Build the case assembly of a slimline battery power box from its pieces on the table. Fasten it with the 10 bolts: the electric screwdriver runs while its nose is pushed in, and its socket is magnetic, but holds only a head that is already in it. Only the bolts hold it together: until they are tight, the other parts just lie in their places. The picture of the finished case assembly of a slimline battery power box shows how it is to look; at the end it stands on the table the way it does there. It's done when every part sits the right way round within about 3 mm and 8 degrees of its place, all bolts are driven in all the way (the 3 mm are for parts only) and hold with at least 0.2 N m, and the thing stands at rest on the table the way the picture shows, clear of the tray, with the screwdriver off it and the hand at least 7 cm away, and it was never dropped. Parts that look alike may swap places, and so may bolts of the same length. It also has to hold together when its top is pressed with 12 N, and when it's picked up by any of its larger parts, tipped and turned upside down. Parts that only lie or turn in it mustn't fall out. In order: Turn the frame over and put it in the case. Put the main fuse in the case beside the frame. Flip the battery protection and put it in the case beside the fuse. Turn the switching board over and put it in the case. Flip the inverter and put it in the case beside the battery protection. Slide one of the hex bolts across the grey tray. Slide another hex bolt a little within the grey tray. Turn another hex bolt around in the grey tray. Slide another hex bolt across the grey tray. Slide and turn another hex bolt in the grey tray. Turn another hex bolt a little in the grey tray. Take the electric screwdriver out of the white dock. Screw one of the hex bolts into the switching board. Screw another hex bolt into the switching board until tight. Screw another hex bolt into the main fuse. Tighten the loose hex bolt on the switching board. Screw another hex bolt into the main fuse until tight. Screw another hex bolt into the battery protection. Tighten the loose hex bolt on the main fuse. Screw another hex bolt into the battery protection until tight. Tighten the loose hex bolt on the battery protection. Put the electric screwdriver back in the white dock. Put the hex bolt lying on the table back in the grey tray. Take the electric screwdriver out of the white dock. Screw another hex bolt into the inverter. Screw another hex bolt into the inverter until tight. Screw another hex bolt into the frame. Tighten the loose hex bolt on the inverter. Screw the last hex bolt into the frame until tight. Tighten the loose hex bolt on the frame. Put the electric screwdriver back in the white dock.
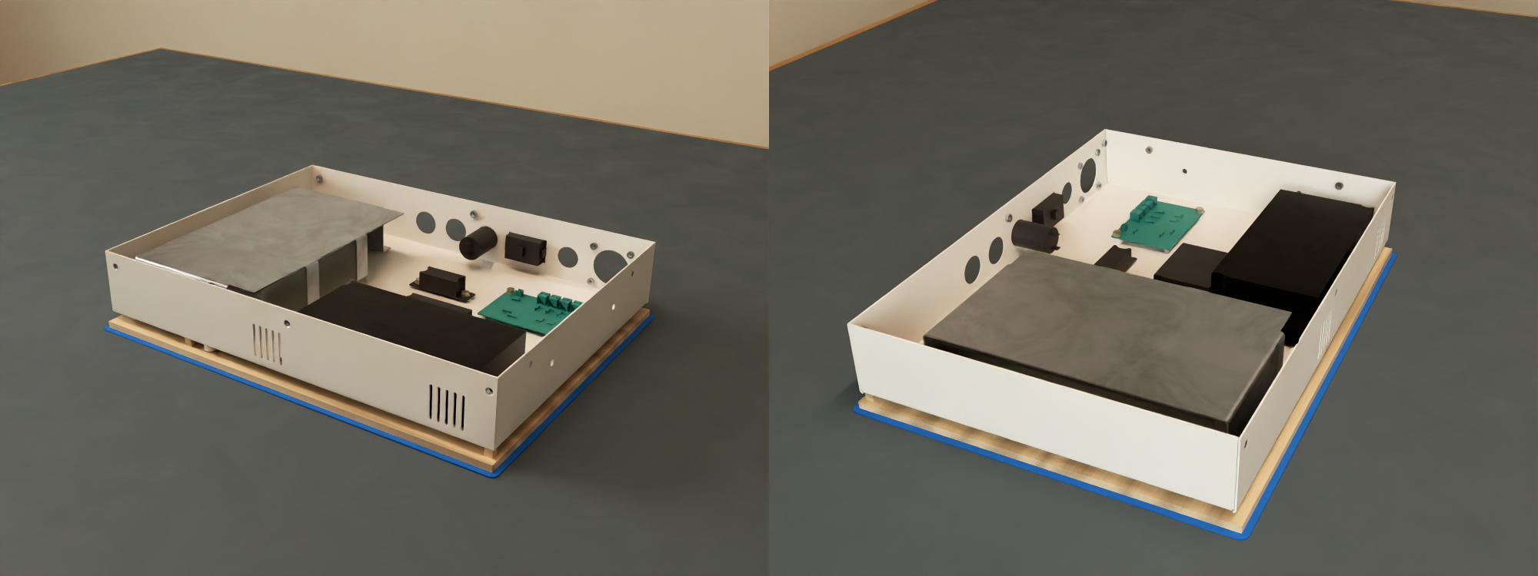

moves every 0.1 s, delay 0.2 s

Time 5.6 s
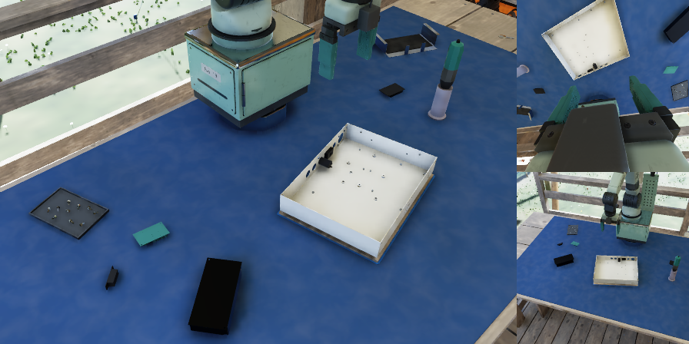C543 R545626457500600500425500434094e507527517

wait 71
R503501501500499500500
R514502503499495499500
R526505506498491498500
R539508511497486497500
R548510515497483496500
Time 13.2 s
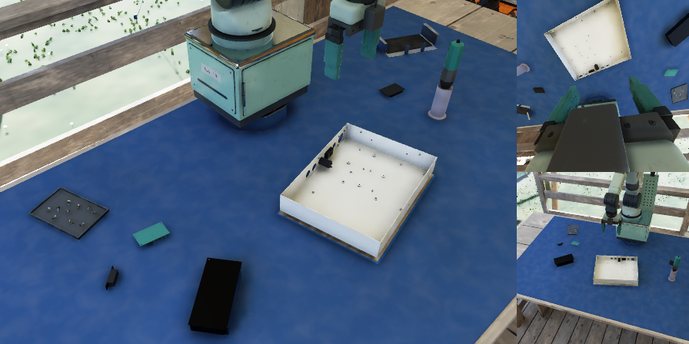C543 R550627458501600499430500429094e509527516

R552510517497482495500
R553510519497481495500
R550510522497481495500
R549510527498481495500
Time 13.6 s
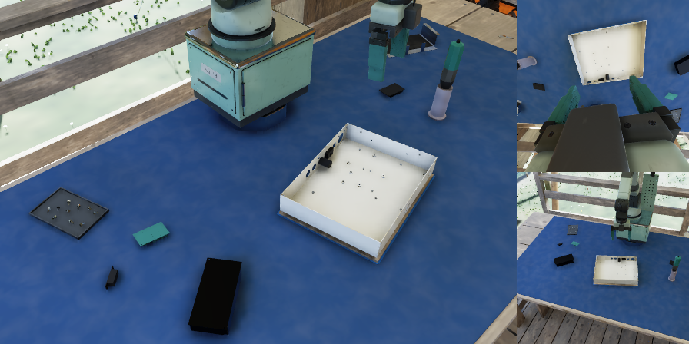C543 R571631465508600496451500413094e515529514

R547509530498481494500
R546509533498481494500
R545509535499481494500
R543510537500481494500
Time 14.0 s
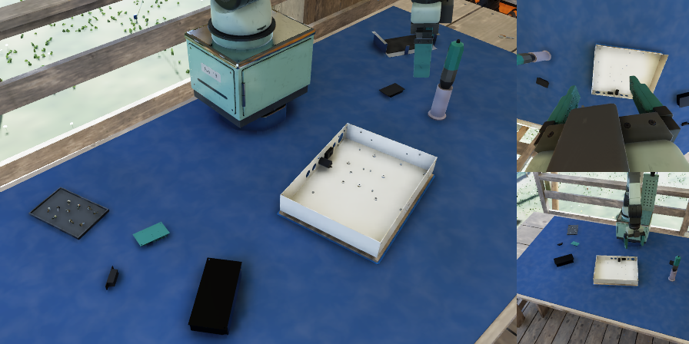C543 R592636477517598496477500403094e523532512

R541510539500481494500
R537509541500482494500
R535509544500482494500
R534508547501481494500
